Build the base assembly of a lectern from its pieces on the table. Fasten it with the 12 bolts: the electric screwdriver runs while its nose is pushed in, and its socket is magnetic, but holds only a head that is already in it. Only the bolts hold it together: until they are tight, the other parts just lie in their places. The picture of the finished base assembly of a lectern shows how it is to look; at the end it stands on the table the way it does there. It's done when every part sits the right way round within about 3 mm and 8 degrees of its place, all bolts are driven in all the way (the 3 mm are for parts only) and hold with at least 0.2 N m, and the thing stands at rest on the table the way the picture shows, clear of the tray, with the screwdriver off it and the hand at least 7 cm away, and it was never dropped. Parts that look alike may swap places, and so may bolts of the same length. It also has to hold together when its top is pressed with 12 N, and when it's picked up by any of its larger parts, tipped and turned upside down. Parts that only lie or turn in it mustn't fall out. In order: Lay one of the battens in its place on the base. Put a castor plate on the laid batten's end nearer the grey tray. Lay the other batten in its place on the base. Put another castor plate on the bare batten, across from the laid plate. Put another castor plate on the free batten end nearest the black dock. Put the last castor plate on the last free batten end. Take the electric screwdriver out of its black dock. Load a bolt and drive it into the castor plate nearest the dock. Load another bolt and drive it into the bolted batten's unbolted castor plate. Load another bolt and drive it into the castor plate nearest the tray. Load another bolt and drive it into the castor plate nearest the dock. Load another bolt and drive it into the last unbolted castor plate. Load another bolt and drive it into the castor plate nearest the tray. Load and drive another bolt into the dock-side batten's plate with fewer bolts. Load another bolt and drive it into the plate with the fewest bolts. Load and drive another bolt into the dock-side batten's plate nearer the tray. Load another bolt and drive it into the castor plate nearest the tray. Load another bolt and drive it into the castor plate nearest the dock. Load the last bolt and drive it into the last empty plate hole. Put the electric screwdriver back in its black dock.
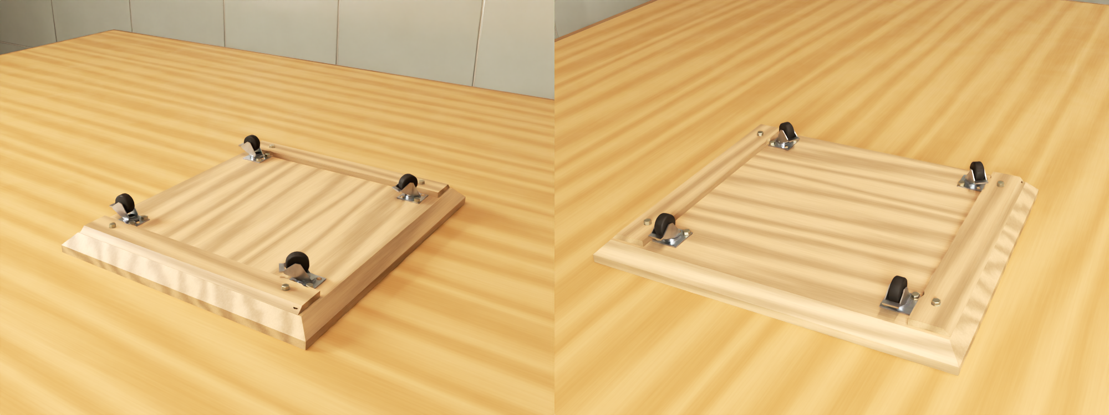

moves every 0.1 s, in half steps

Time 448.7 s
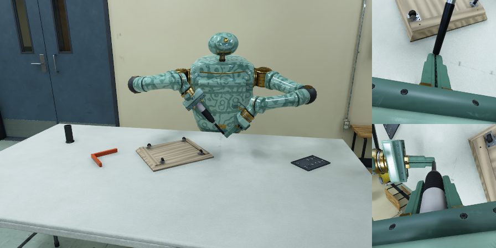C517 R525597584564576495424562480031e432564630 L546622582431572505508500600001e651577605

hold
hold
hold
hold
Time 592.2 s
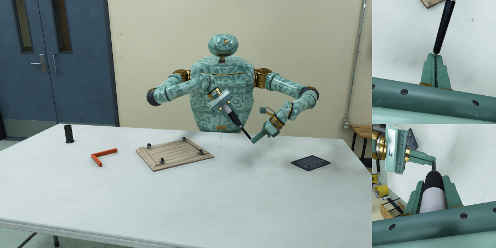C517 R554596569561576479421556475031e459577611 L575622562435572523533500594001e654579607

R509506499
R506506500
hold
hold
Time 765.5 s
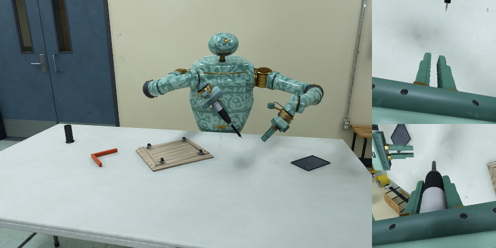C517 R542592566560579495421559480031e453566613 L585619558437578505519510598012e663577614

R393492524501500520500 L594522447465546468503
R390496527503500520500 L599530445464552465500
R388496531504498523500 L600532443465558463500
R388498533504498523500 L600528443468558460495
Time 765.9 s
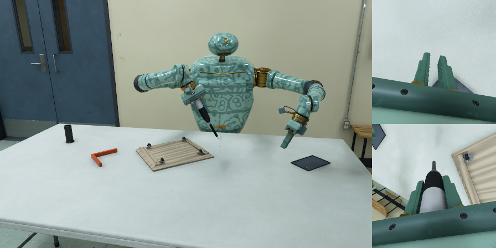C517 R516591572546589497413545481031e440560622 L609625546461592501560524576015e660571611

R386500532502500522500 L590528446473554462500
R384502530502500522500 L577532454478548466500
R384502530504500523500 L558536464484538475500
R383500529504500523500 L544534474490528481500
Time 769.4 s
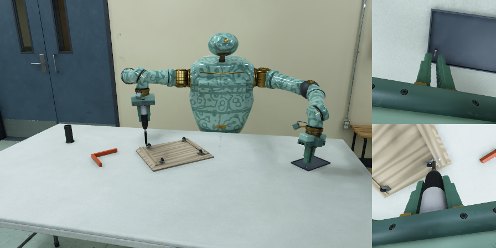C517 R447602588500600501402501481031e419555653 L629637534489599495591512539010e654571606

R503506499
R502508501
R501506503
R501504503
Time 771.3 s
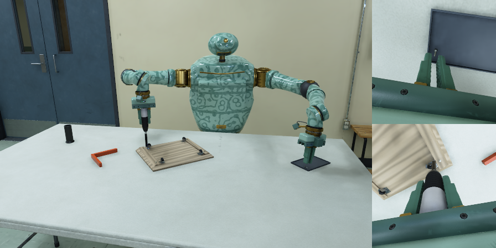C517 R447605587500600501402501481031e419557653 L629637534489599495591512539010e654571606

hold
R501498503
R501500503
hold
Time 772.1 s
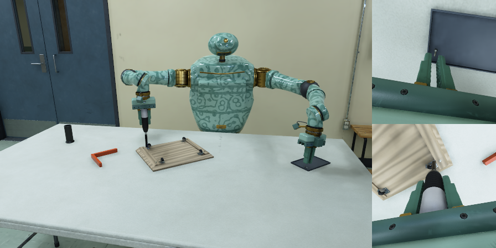C517 R447606587500600501402501481031e418557653 L629637534489599495591512539010e654571606

hold
R502498501
hold
hold
hold
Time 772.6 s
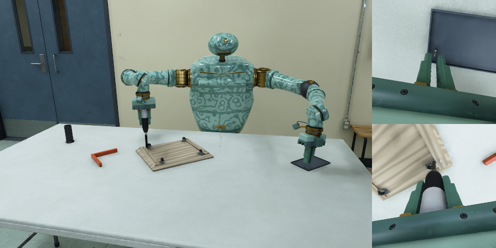C517 R447606587500600501402501481031e418557653 L629637534489599495591512539010e654571606

Re499516497
hold
R499498502
hold
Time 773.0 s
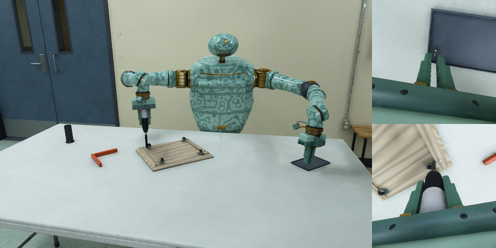C517 R447606587500600501402501481031e418559653 L629637534489599495591512539010e655571606

hold
hold
hold
hold
R501498503
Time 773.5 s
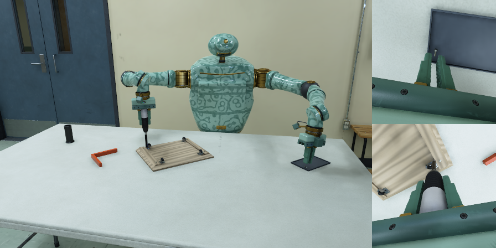C517 R447606587501600501402501481031e418559653 L629637534489599495591512539010e655571606

R502502501
R500508500
R499508502
R501510503
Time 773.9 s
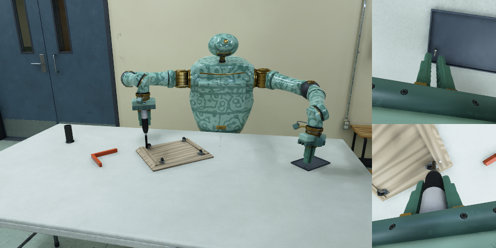C517 R447607587500600501402500481031e418559653 L629637534489599495591512539010e654571606

hold
hold
R499506502
hold
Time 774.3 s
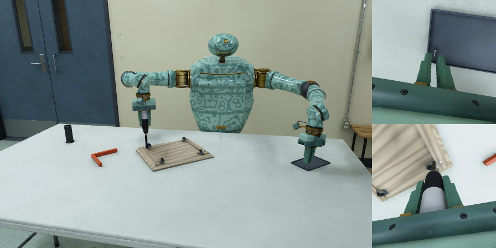C517 R447608587500600501402500481031e418560653 L629637534489599495591512539010e654571606

hold
hold
hold
L499500502500498500500
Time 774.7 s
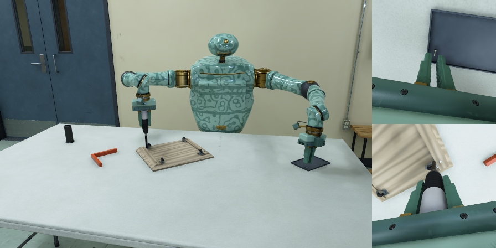C517 R447608587500600501402500481031e418560653 L629637534489599495591512539010e654571606

R499508502 L499504504500494500500
L498506506500492500500
L498508506500494500500
R501508503 L500510504500496500500
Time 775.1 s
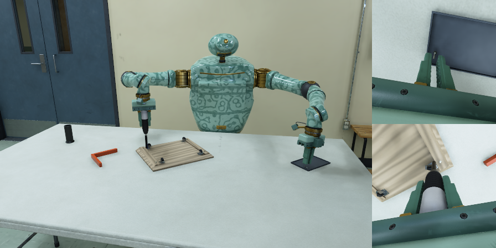C517 R447608587500600501402500481031e418560653 L629638535489599494590512543010e655572607

L502510501
L501508498
L498508499
R499508502 L498508499
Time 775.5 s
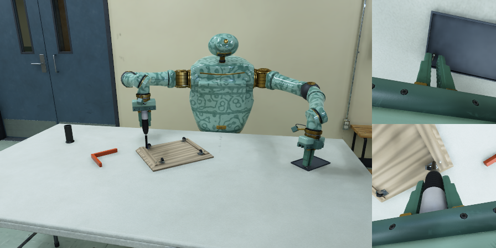C517 R447608588500600501402500481031e418560653 L629641535489599494589512544010e655573606

L500508500
L499506502
L499506502
R499508502 L500504500
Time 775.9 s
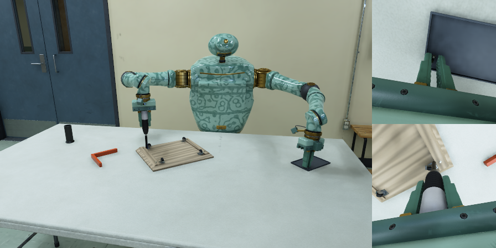C517 R447609587500600501402500481031e418560653 L629642535489599494589512544010e655574606

L498504499
L497504501
L500500500
hold
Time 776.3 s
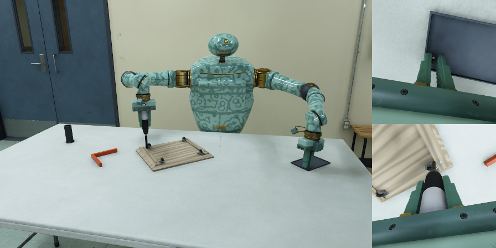C517 R447609588500600501402500481031e418560653 L629643535489599494589512544010e655574606

R499508502
L498500499
hold
hold
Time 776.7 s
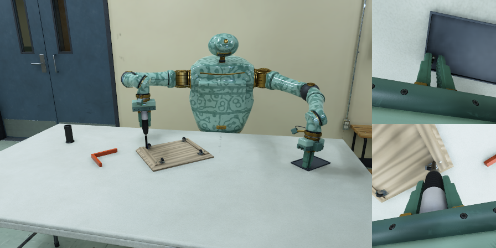C517 R447609588500600501402500481031e418560653 L629643535489599494589512544010e655574606

hold
R502508501
hold
R499508502
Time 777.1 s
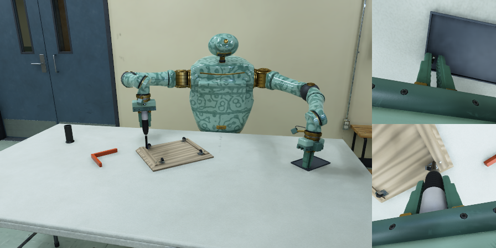C517 R447609587500600501402500481031e418560653 L629643535489599494589512544010e655574606

R499508502 L499500502500500500496
L497500501
hold
R499510502 L500500500
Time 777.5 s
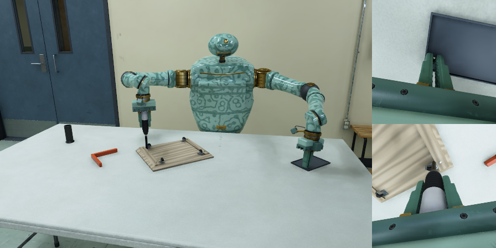C517 R447609588500600501402500481031e418560653 L628643535489599494589512543006e655574606

hold
hold
hold
hold
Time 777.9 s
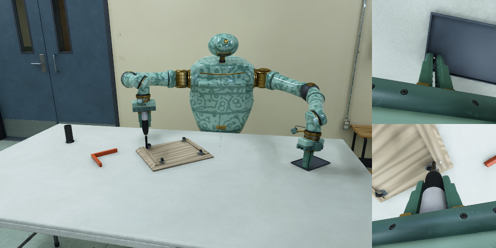C517 R447609588500600501402500480031e418560653 L628643535489599494589512543006e655574606

L500500500501500498500
L503498503503500492500
L505498504507500488500
R499510502 L504498506507500486500
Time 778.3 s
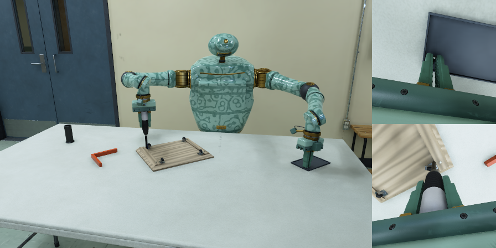C517 R447609588500600501402500481031e418560653 L629643536494600496590507544006e653573605

L502500505507500488500
L501500503503500492500
L500500500501500496506
hold
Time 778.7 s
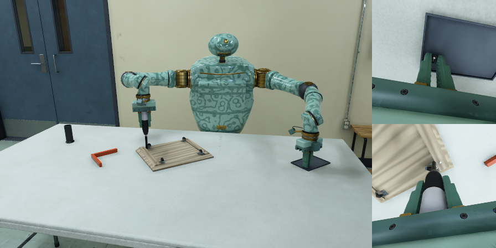C517 R447609588500600501402500481031e418560653 L630643536500600499590500544012e651572604

hold
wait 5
L501500498
L504500495
L507500492
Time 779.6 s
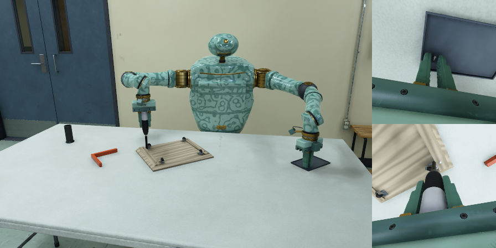C517 R447609588500600501402500481031e418560653 L630643536500600500590500544012e650572604

L505500491
L505500493
L501502496
L501502498
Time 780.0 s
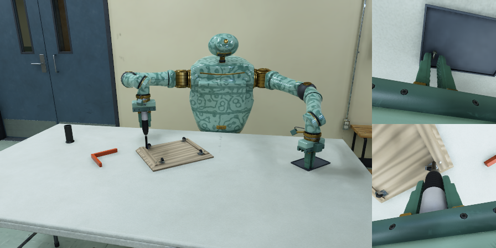C517 R447609588500600501402500481031e418560653 L631643534500600500590500544012e649573603

L501504498
L500504500
L500500500
hold
hold
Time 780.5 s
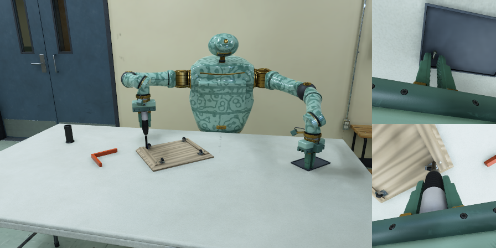C517 R447609588500600501402500481031e418560653 L631643534500600500590500544012e649573603

hold
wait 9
L499498502500500500488
hold
hold
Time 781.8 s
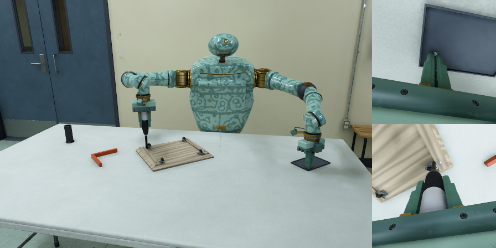C517 R447609588500600501402500481031e418560653 L631643534500600500590500544001e649573603

hold
hold
hold
L498500499
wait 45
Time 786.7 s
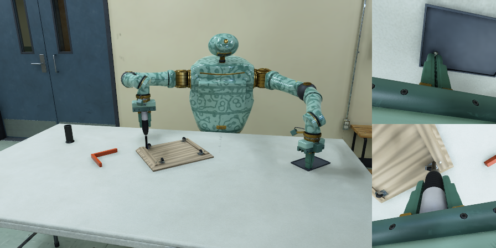C517 R447609588500600501402500481031e418560653 L631643534500600500590500544001e649573603

R501494503 L500498500
R501456503 L500494500
R504430501 L500486500
R511432498501500496500 L497476503499498502500
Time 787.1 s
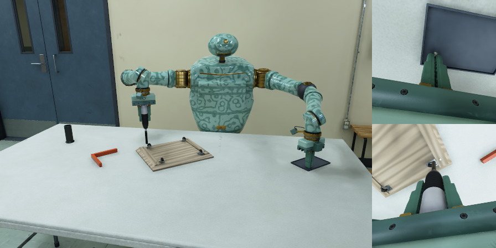C517 R447600588501600501402501481031e418558653 L631641534500600500590500544001e649572603

R525454495500500494500 L491468507499496504500
R543466488499500491500 L477460511500492506500
R561470484497500486500 L463456514500486511500
R584474480497500480500 L448454519500480517500
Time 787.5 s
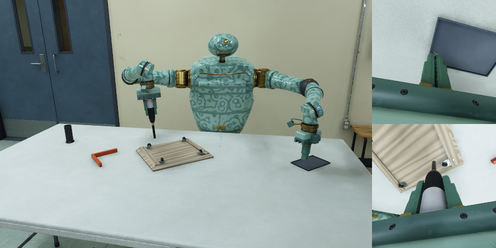C517 R458593585509600500402509481031e421555648 L625633536494600498586506551001e652569604

R601480475496500475500 L435460525502474522500
R611488471497500473500 L427466531503470527500
R614490468496502471500 L419476534505468527500
R616490470496502471500 L414486536509468529500
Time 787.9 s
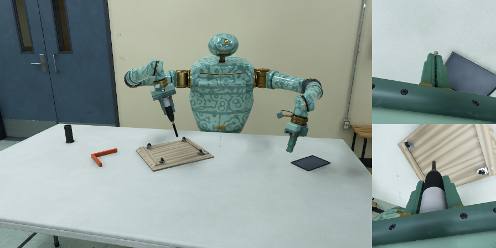C517 R482590579529596499406528482031e426557638 L608626542476597497570519569001e656569607

R616488470496500471500 L409492539510468529500
R616490470496500471500 L408494541515468529500
R614490470496500471500 L410496541517468530500
R612490469496500471500 L410496541519468528500
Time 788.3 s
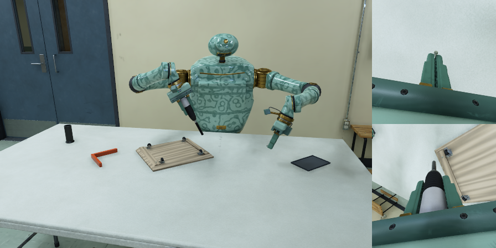C517 R503589573545589497412544481031e434563627 L591625549459591499550523584001e657574608

R609492470495500473500 L410494541522468527500
R603498476496502475500 L410490541526468529500
R590502482497502480500 L414490541528470528500
R569504485497502484500 L422488539528472523500
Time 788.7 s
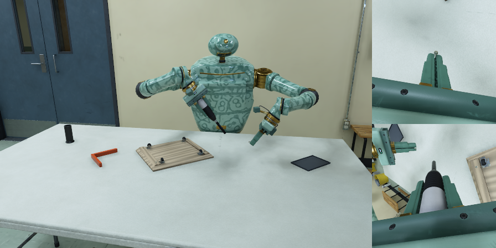C517 R527588568561579496422559480031e444569619 L570623558440580503521512597001e655581608

R549506488498500489500 L430488534525476520500
R530506494 L448490525520482516500
R518506498497500497500 L463492518515488512500
L479494511508494507500
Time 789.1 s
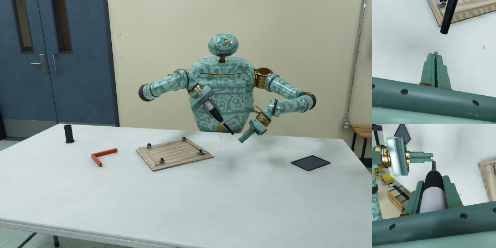C517 R533590566564576495424562480031e448572616 L560622563431573505509501600001e652586607

L489496507503496503500
hold
hold
hold
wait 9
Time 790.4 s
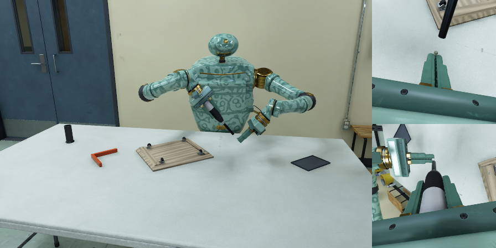C517 R533590566564576495425562480031e448572616 L559621563431572505508500600001e652587607

R504498500
R508500496
R510500497
R506502500
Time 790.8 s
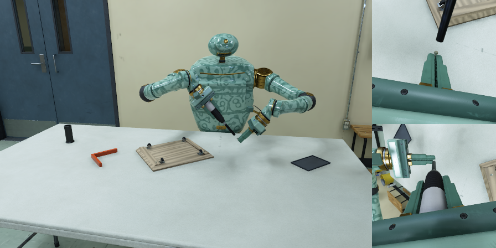C517 R534591566564576495425562479031e449572615 L559621563431572505508500600001e652587607

R506504502
R506506502
R508506501
R508506501
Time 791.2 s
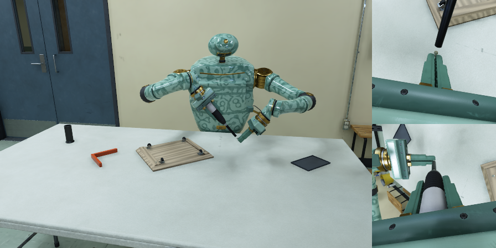C517 R536593566564576495425562479031e450573615 L559621563431572505508500600001e652587607

R506506500
R504506501 L501496503
R504504501
R504502501
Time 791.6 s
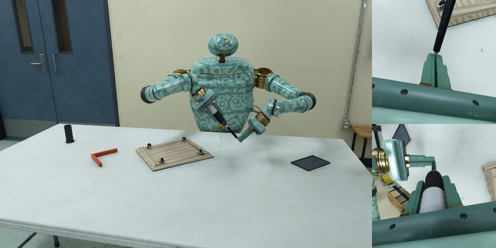C517 R537594566564576495425562480031e450574615 L559621563431572505508500600001e652586607

R504500501
R504500501 L500500500
R504500501
R499498502 L501498503
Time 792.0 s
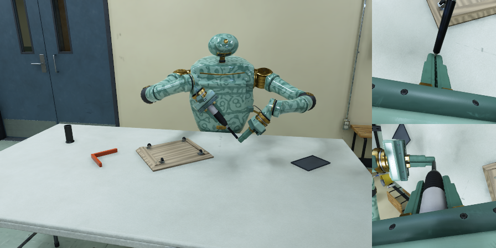C517 R538595566564576495425562480031e451575615 L559621563431572505508500600001e652587607

L501496503
R499496502
hold
hold
hold
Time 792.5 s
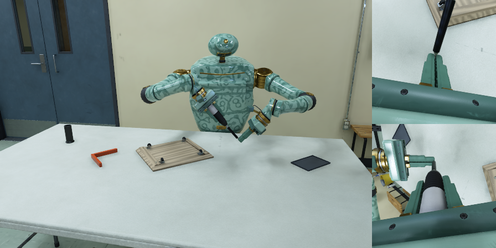C517 R537594566564576495425562480031e451574615 L560621563431572505508500600001e652586608

hold
hold
hold
hold
hold
hold
R501498503
hold
R503498503
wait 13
R502498501
